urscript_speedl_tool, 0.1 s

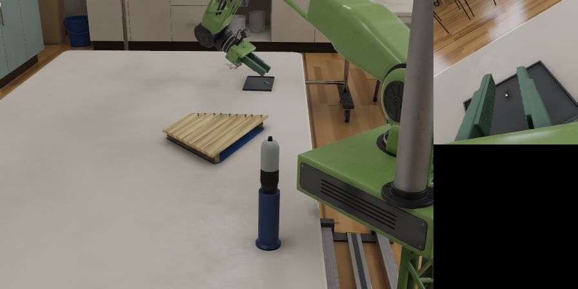R 159 576 1949, 77 52 -37, -45 3 -89, 30. Base. Camera 1381, -1 39 92, 100 2 0

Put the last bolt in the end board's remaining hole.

speedl(in_tool([-0.046, -0.017, 0.032, 0.04, 0.03, -0.12]), a=5)
rq_move(181)
set_base([0.000, 0.000, 0.00])
